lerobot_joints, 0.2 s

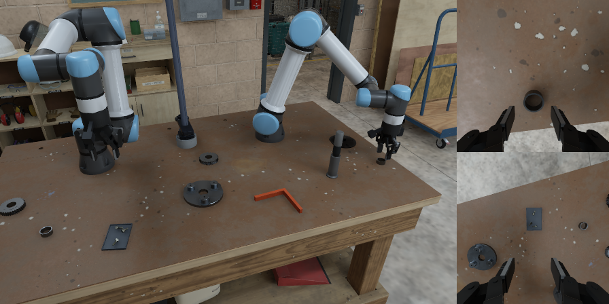R joints -6 -9 105 96 90 9, 496 -330 303, 0 0 -100, -26 -97 0, 56. L joints -58 18 115 133 90 24, 451 787 58, 0 0 -100, -99 14 0, 56. Camera 1419 -227 825, -81 25 -52, 30 95 -1
{"right_j1.pos": -5.9, "right_j2.pos": -9.0, "right_j3.pos": 104.9, "right_j4.pos": 96.0, "right_j5.pos": 89.9, "right_j6.pos": 8.9, "right_grip.pos": 66, "left_j1.pos": -57.6, "left_j2.pos": 18.1, "left_j3.pos": 115.2, "left_j4.pos": 133.3, "left_j5.pos": 90.1, "left_j6.pos": 24.3, "left_grip.pos": 66}

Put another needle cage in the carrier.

{"right_j1.pos": -5.9, "right_j2.pos": -9.0, "right_j3.pos": 104.9, "right_j4.pos": 96.0, "right_j5.pos": 89.9, "right_j6.pos": 8.9, "right_grip.pos": 66, "left_j1.pos": -57.7, "left_j2.pos": 18.4, "left_j3.pos": 115.5, "left_j4.pos": 133.9, "left_j5.pos": 90.1, "left_j6.pos": 24.2, "left_grip.pos": 66}
